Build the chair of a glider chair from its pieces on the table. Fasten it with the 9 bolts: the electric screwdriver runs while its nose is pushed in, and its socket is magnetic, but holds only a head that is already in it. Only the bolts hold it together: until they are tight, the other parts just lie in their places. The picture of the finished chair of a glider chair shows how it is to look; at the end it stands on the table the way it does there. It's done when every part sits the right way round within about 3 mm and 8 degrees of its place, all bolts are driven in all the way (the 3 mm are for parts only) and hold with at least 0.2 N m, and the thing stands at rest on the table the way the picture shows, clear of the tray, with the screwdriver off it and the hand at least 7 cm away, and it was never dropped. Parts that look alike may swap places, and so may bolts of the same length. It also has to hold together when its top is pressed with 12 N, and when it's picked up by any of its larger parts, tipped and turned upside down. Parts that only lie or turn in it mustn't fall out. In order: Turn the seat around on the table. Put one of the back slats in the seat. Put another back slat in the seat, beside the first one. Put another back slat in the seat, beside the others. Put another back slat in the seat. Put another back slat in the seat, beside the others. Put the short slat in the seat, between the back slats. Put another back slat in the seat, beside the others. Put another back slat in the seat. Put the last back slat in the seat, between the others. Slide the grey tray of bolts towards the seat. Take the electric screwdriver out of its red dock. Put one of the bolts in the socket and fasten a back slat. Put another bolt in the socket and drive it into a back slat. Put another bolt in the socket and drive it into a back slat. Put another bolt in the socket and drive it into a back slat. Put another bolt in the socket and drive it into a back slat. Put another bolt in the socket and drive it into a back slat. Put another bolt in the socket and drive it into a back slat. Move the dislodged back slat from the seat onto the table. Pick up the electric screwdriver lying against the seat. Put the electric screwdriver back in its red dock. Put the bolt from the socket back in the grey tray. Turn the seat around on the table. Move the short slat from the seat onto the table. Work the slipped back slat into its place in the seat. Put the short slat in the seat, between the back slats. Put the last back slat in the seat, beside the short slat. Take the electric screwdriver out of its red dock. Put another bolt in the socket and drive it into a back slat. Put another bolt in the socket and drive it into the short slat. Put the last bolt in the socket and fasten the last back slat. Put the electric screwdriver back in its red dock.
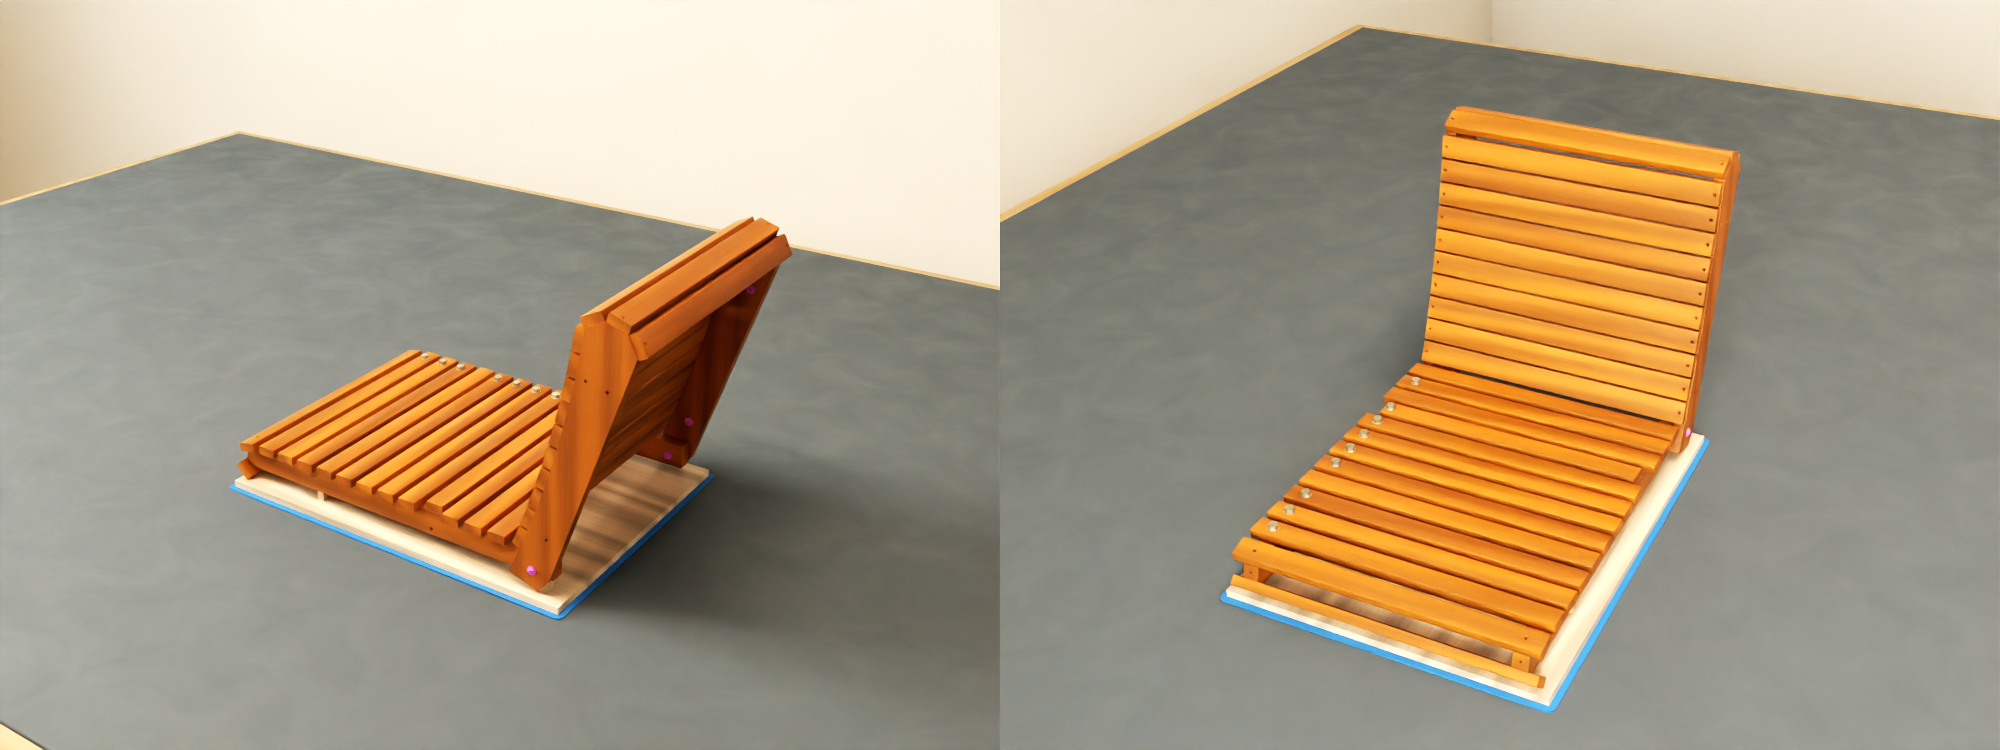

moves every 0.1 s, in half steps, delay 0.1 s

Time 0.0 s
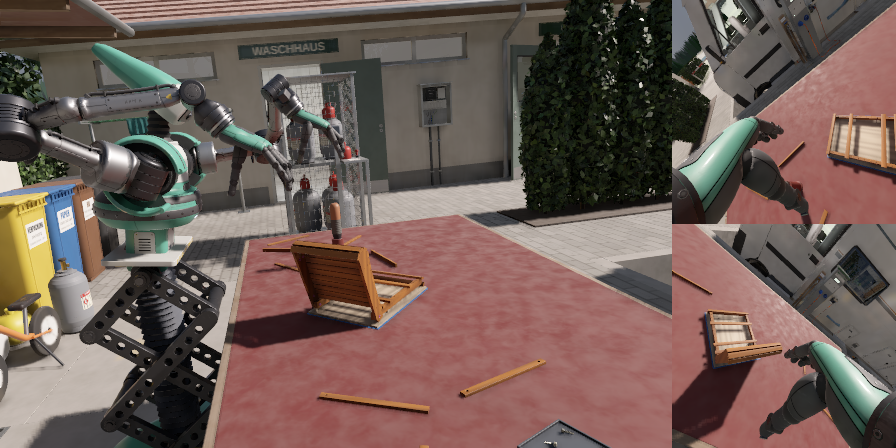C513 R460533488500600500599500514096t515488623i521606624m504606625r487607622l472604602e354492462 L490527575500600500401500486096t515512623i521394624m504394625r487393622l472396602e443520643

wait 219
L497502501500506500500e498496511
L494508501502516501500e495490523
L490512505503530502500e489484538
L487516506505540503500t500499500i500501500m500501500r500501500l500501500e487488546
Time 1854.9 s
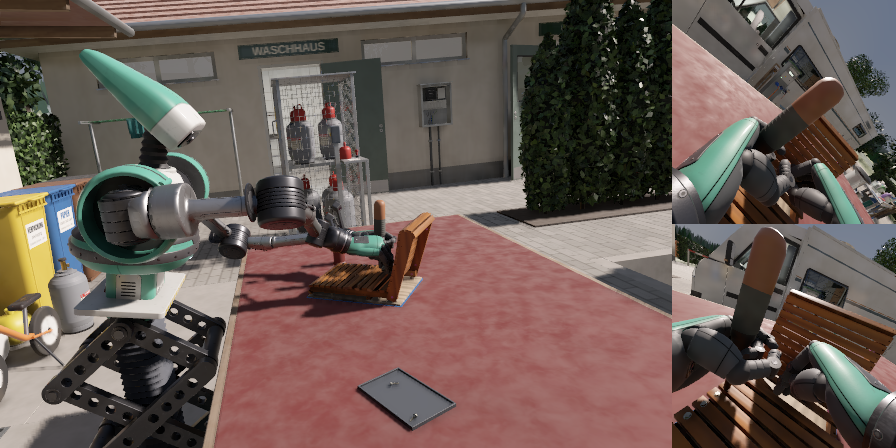C513 R528605556542587528591462483000t513570611i519535619m504541620r487550622l473553610e472539469 L529592561525508404403500474001t518465606i518441608m506457574r490460566l479461560e410593617

Rt504498502i500499500m500502501
Rt505494504i500503501m500503501
Rt505495504i500503501m500502501
Rt504491505i500505502m500504502
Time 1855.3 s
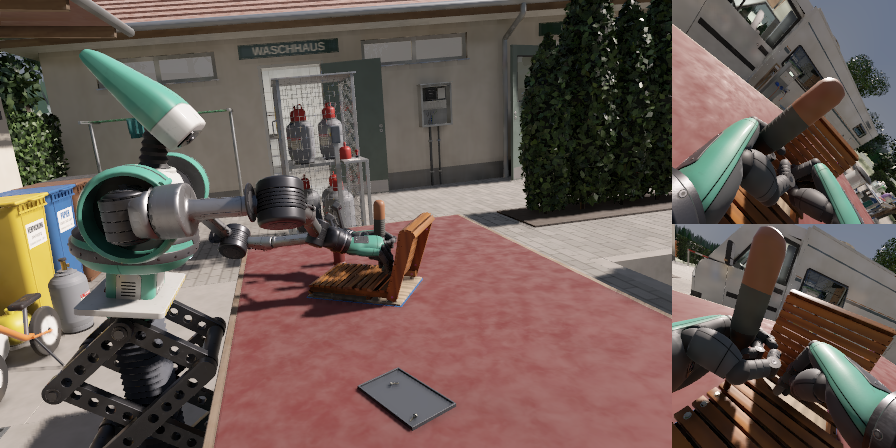C513 R528605556542587528591462483000t513568612i520534619m505541620r487551622l473553610e472539469 L529592561526508404403500474001t518465606i518441608m506457574r490460567l479461560e410593617

Rt504492505i500508503
Rt506506496i499503502m500499500
Rt507511493i499499500m500498499
Rt507513491i499493496m501497499
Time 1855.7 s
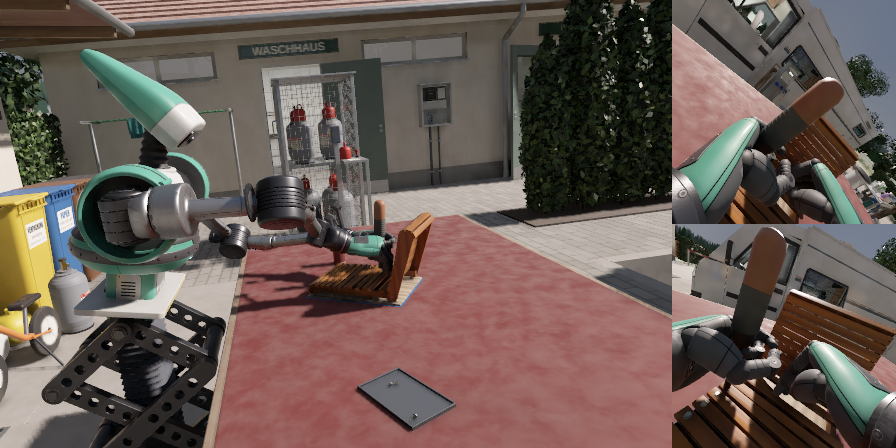C513 R528605556542587528591462483000t512566613i519536619m504542621r487551622l473553610e472539469 L529592561525508404403500474001t518465606i518441608m506457574r490460567l479461560e410593617

Rt505500500i500498498m501500500
Rt503482511i501509505m500506504
Rt504500501i500501501m500501500
hold
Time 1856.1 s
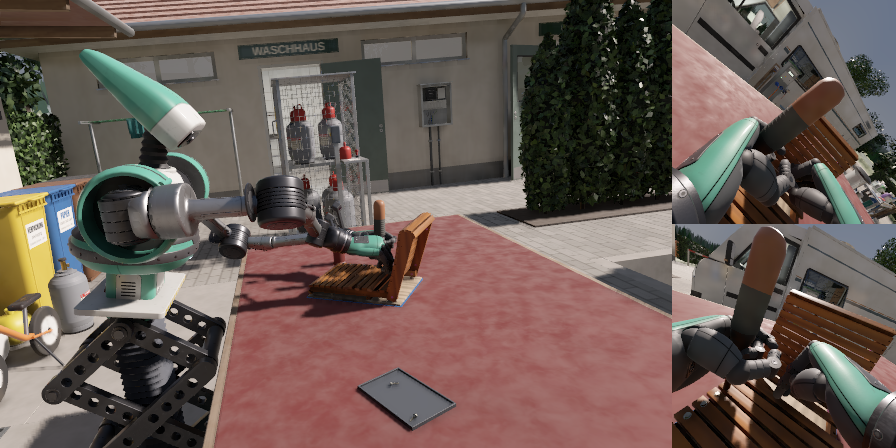C513 R528605556542587528591462483000t514572609i519530616m505541620r487551622l473553610e472539469 L529592561525508404403500474001t518465606i518441608m506457574r490460566l479461560e410593617

Rt503484509i501512505m499507503
Rt503486508i501511505m499505503
Rt505501499i500502501m500501501
Rt507512491i499492495m500499500
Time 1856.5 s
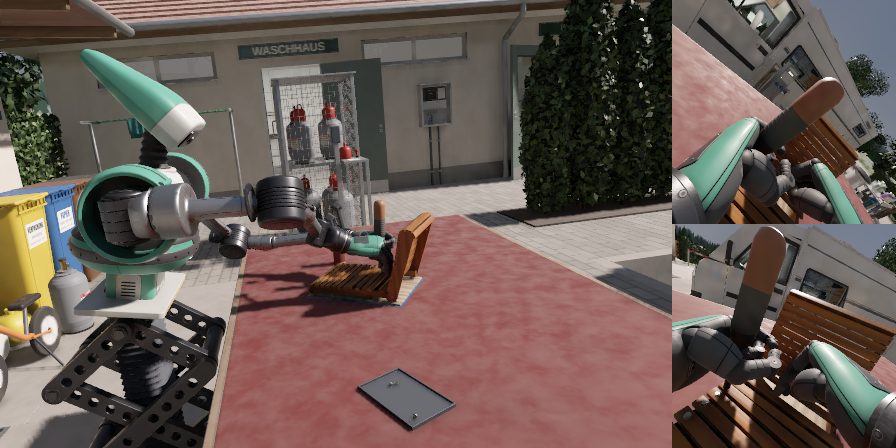C513 R528605556542587528591462483000t513567613i520536619m505541620r487551622l473553610e472539469 L529592561525508404403500474001t518465606i518441608m506457574r490460567l479461560e410593617

Rt506515489m500497499
Rt505510493i499491494m500498499
Rt505497502i500499499m500502501
Rt504491507i501505503
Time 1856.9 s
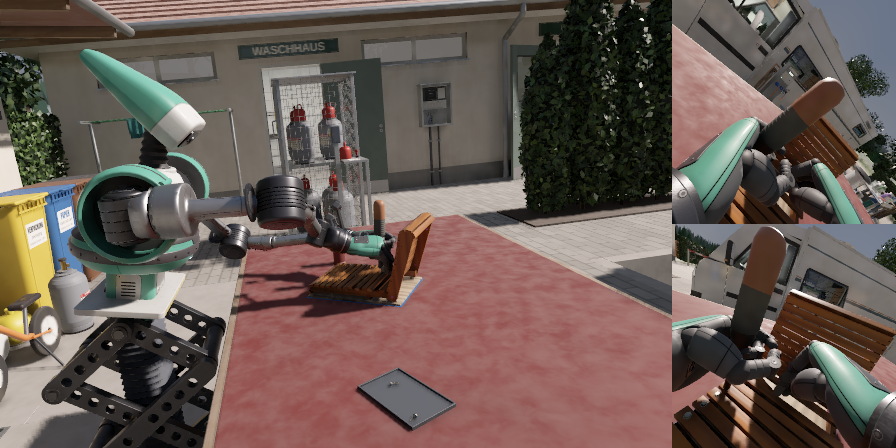C513 R528605556542587528591462483000t513575607i519531616m505540620r487550622l473553610e472539469 L529592561525508404403500474001t518465606i518441608m506457574r490460567l479461560e410593617

Rt504495505i500504503m500501501
Rt505503498i500499500m500499499
Rt505504497i500498499m500499500
Rt504498501i500500501m500502501
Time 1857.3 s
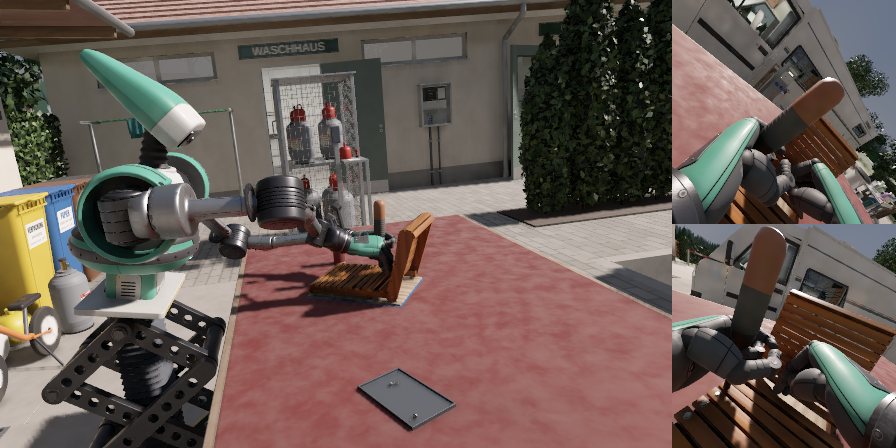C513 R528605556542587528591462483000t513569611i520536619m504541620r487551622l473553610e472539469 L529592561526508404403500474001t518465606i518441608m506457574r490460566l479461560e410593617

Rt505498502i500499500m500501501
Rt504495504i500501500m500502501
Rt503482510i501508503m500506503
Rt505498502i500500499m500502501
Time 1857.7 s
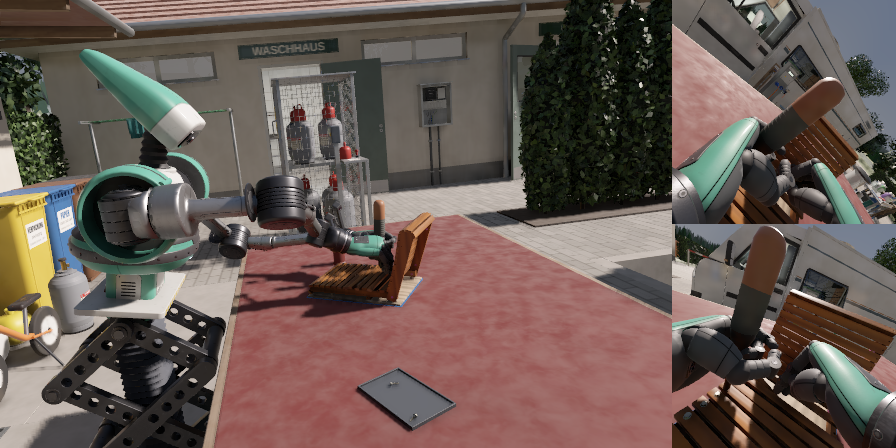C513 R528605556542587528591462483000t512569611i519535619m504541620r487550622l473553610e472539469 L529592561525508404403500474001t518465606i518441608m506457574r490460566l479461560e410593617

Rt507509493i499494496m500499499
Rt506516488i499487493m501496498
Ri499489493m501496498
Rt505505496i499493496m501500500
